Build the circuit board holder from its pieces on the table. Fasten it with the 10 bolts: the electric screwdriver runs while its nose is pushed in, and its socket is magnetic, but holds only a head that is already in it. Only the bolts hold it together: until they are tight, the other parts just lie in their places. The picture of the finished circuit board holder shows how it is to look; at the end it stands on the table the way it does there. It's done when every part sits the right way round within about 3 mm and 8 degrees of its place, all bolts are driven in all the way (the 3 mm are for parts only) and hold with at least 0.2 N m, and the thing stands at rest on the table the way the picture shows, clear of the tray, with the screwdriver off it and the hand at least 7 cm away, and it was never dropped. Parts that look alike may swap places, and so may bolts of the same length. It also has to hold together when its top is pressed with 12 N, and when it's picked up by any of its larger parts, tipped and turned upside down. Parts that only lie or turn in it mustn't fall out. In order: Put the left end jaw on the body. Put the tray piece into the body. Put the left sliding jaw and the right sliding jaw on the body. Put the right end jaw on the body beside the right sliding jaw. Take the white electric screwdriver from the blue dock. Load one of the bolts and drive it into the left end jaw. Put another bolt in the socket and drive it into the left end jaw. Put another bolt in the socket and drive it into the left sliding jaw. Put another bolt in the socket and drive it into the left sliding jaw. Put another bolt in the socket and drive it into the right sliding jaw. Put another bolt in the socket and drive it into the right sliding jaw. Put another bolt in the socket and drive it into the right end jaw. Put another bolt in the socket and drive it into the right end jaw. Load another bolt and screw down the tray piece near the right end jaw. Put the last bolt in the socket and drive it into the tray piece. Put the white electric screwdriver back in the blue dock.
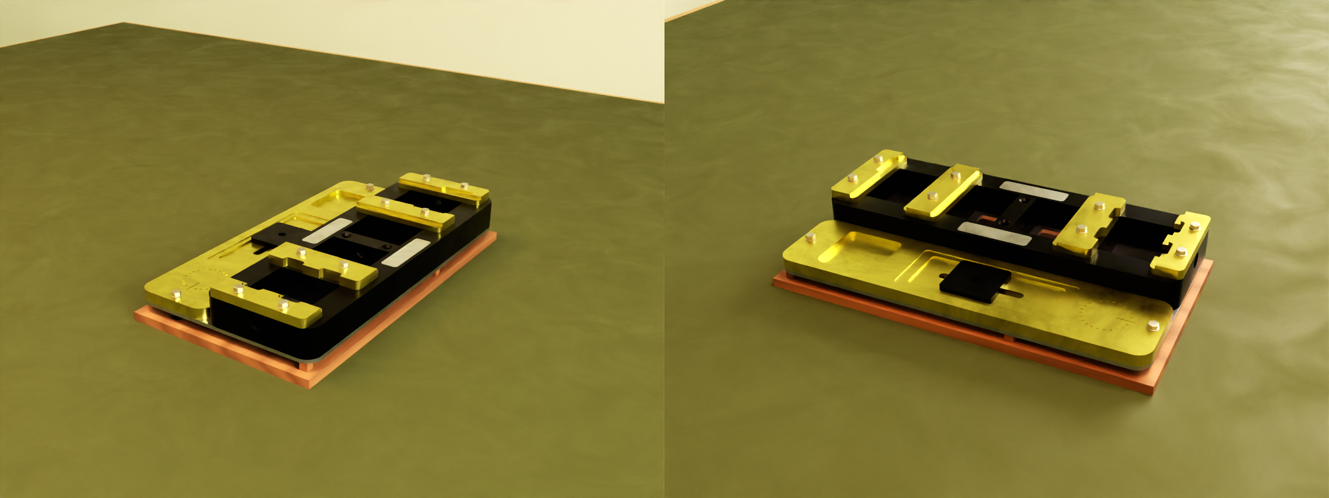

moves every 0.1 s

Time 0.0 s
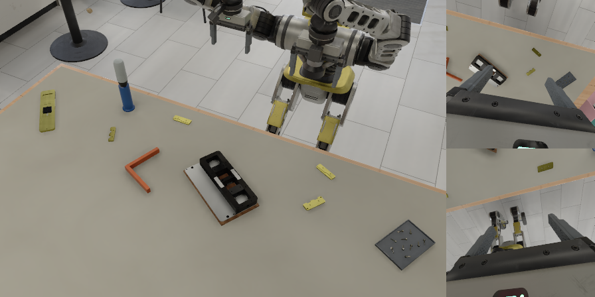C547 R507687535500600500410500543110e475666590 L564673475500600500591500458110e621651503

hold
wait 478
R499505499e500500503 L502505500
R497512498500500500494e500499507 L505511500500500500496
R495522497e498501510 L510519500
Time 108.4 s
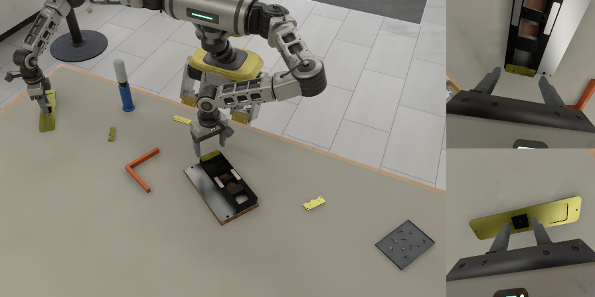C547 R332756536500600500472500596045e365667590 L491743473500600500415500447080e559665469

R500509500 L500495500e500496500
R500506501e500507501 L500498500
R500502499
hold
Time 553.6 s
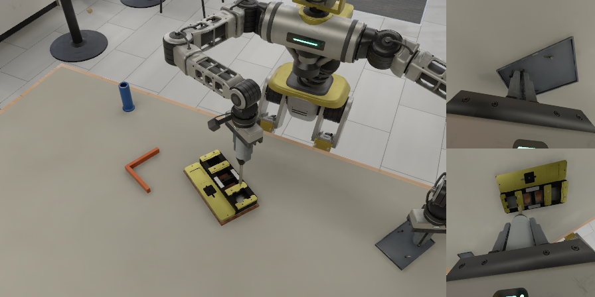C547 R516714441500600500444500583038e470663496 L643759399501600500400501504006e676677456

L500503500
R500500500 L500503500
hold
L500502500
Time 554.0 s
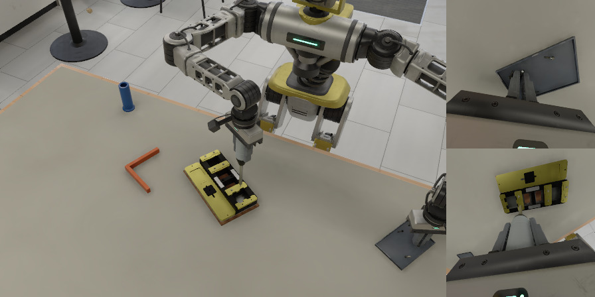C547 R516714441500600500444500583038e470663496 L643759399501600500400501504006e676677456

L500502500500500500494
hold
hold
hold
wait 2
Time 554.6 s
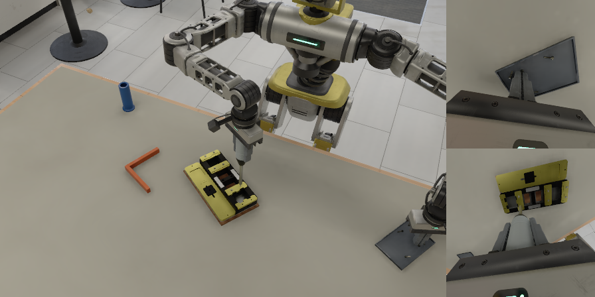C547 R516714441500600500444500583038e470663496 L643759399500600500400500504002e676677456

hold
hold
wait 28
R501500500
R501502500
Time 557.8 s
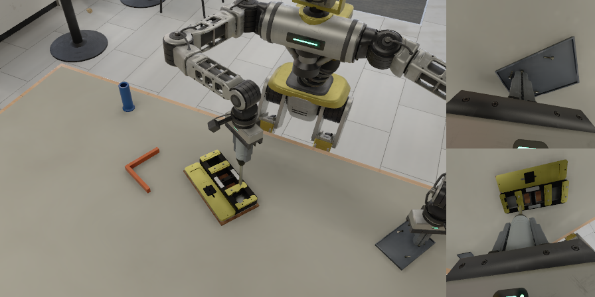C547 R516714441500600500444500583038e470663496 L643759399500600500400500504001e676677456

R500504500
R500504500
R500505500
R500506500
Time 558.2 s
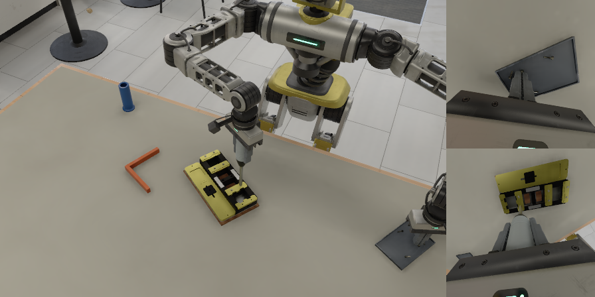C547 R516716441500600500444500583038e470664496 L643759399500600500400500504001e676677456

hold
R500504500
hold
hold
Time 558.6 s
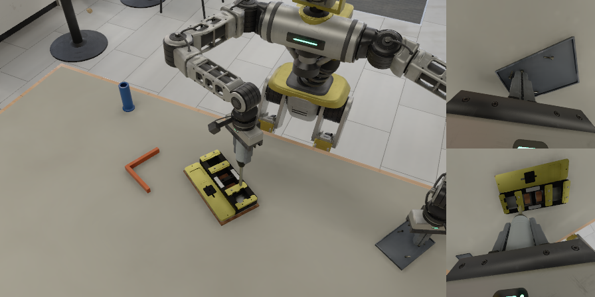C547 R516716441500600500444500583038e470664496 L643759399500600500400500504001e676677456

R500504500
R500505500
hold
R500506500
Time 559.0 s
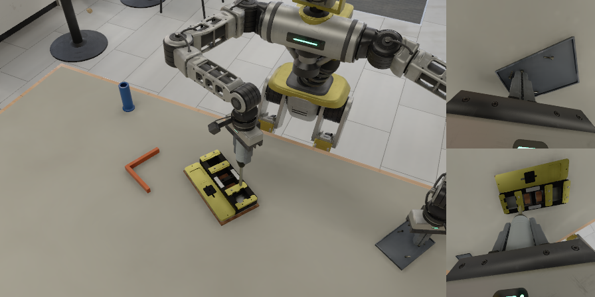C547 R516716441500600500444500583038e470664496 L643759399500600500400500504001e676677456

hold
hold
R500506500
hold
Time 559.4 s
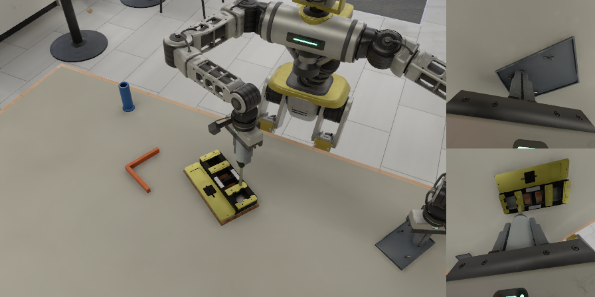C547 R516717441500600500444500583038e470664496 L643759399500600500400500504001e676677456

hold
R500506500
hold
R500506500
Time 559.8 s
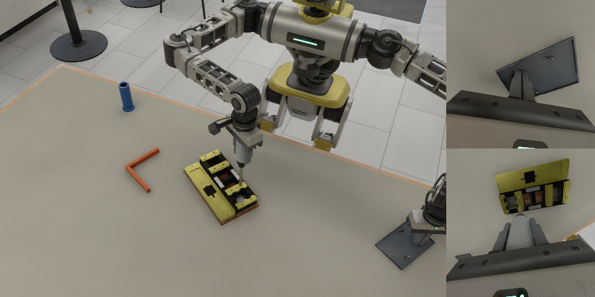C547 R516717441500600500444500583038e470664496 L643759399500600500400500504001e676677456

hold
R500507500
hold
hold
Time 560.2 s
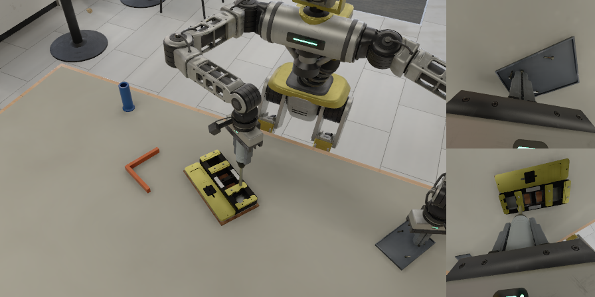C547 R516717441500600500444500583038e470665496 L643759399500600500400500504001e676677456

hold
hold
hold
hold
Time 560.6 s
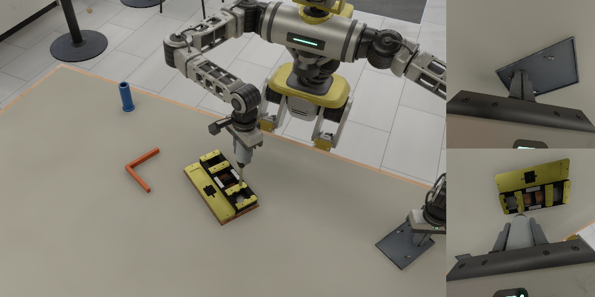C547 R516717441500600500444500583038e470665496 L643759399500600500400500504001e676677456

hold
hold
L500499500
L500496501
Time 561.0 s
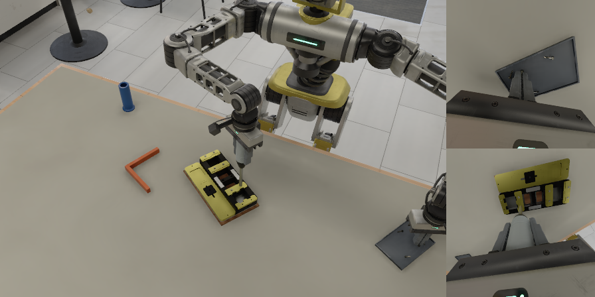C547 R516717441500600500444500583038e470665496 L643759399501600500400501504001e676677456

R500507500 L498491501500502500500
L494487502501504500500
L485486506501509501500
L475487512501515502500
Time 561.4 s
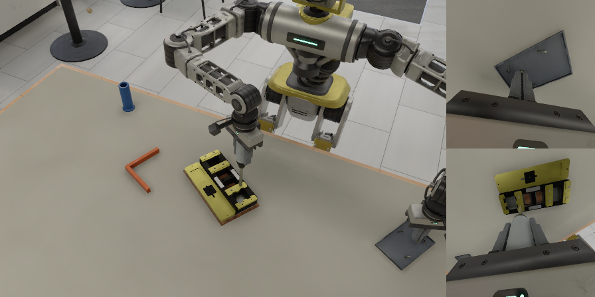C547 R516717441500600500444500583038e470665496 L640754400500600501401500512001e677676457

L465489518502522504500
L456491522504527507500
L450493525507530511500
L448493527509531515500
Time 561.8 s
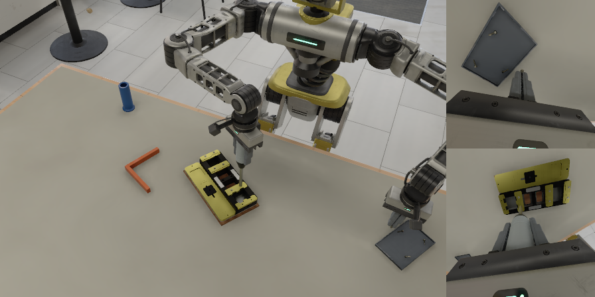C547 R516718441500600500444500583038e470665496 L621750409491599508413488548001e675677455

L448493528510531519500
R500507500 L447493527509530521500
L447493528508529524500
L447492528507528526500
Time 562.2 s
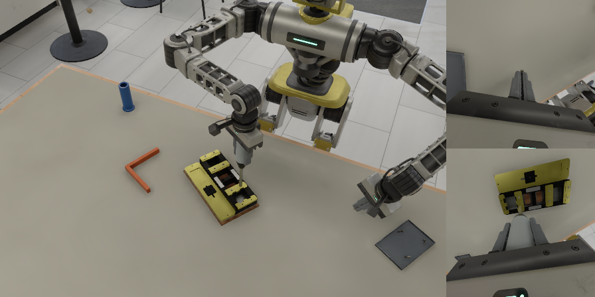C547 R516718441500600500444500583038e470665496 L598747422469590530452458577001e669681450

L448492527505526527500
L448492527504525529500
L448492527502524531500e480519492
L448491526500522532500
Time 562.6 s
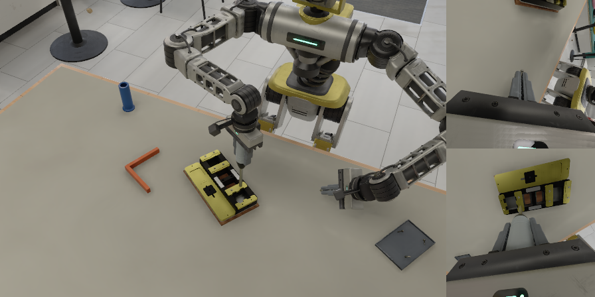C547 R516718441500600500444500583038e470665496 L574743434449570551507445583001e660689446

L449490526499519533500
L449489526498517535500
R500507500 L449489525497514536500
L450489524496512536500
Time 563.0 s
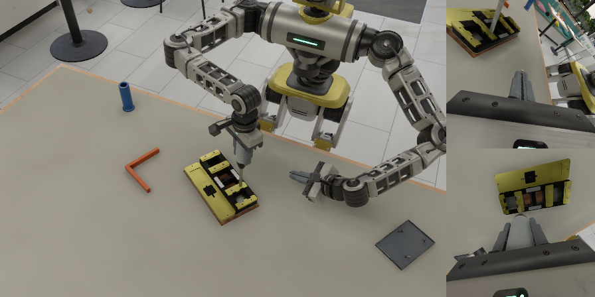C547 R516718441500600500443500582038e470665496 L552738445435541564554464577001e648702445

L456489522496509533500
L463491519497507528500
L474494513498504520500
L484496508498502513500
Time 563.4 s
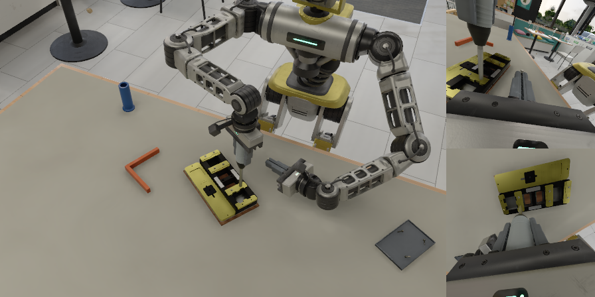C547 R516718441500600500444500583038e470665496 L535734453431515571571495570001e636714448

L492498504499501506500
hold
L500501499500500500500
hold
hold
